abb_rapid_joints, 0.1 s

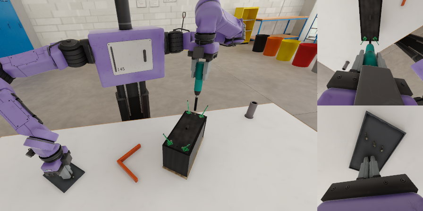R joints 72 82 74 116 -88 -72 -18, 376 -371 775, 0 1 -100, -97 24 0, 6. L joints 101 67 105 129 -21 -134 57, 365 222 1107, 0 -1 -100, -85 -53 0, 36. Torso joints 765. Base. Camera 824 -102 1334, -79 25 -56, 33 94 -4
T_ROB_R: MoveAbsJ [72.2,82.4,74.3,115.8,-88.2,-72.3,-17.9], vmax, fine, tool0;
T_ROB_R: g_MoveTo 6.1;
T_ROB_L: MoveAbsJ [100.9,66.8,104.6,129.1,-21.1,-133.9,57.1], vmax, fine, tool0;
T_ROB_L: g_MoveTo 36.5;
Set_torso [764.6];
Set_base [0.0,0.0,0.0];

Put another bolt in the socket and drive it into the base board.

T_ROB_R: MoveAbsJ [73.1,83.8,74.7,116.5,-86.9,-73.5,-18.7], vmax, fine, tool0;
T_ROB_R: g_MoveTo 0.0;
T_ROB_L: MoveAbsJ [101.1,66.8,104.5,129.1,-20.8,-134.0,57.3], vmax, fine, tool0;
T_ROB_L: g_MoveTo 0.4;
